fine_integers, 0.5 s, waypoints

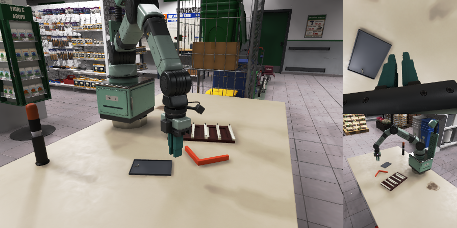R 446 -385 105, 1 0 -100, 87 -49 1, 14. Camera 701 -980 450, -39 86 -32, 91 41 0
44626,-38527,10541,27048,15885,128,1399

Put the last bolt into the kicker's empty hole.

34762,-38119,8423,25472,12299,-6930,1399
